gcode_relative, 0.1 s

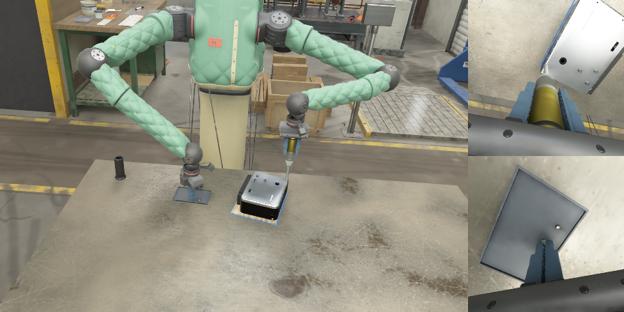R 672 -81 15, 0 -1 -100, 79 61 0, 2. L 603 312 229, 0 0 -100, 0 -100 0, 34. Base. Camera 2036 102 1041, -86 -1 -51, -4 100 5

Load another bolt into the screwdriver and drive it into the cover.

T1 G91 G1 X0.0 Y0.0 Z0.0 A0.0 B0.0 C0.0 S0.0
T2 G91 G1 X0.0 Y0.0 Z0.0 A0.0 B0.0 C0.0 S0.0
